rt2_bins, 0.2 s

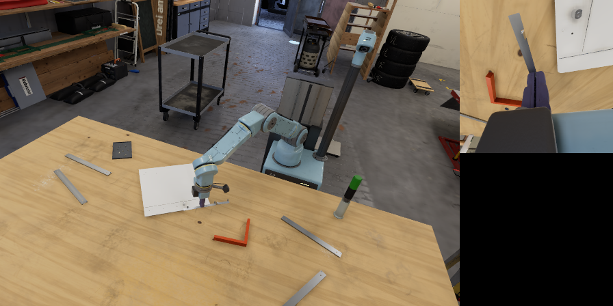R 650 -279 839, 0 0 -100, -79 -62 0, 1. Base. Camera 1408 -11 1691, -79 -19 -58, -32 94 12

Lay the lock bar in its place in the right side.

0 128 128 128 128 128 128 255 128 88 128
